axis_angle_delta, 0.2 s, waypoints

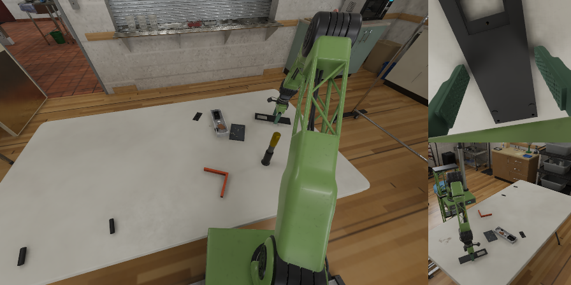R 926 -204 14, 2 5 -100, 99 -15 2, 83. Base. Head 2 48. Camera 19 197 747, 67 2 -74, 3 -100 0

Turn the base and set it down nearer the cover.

position: 0.0 0.0 2.2; rotation: 0.45 -0.86 0.22 0.1
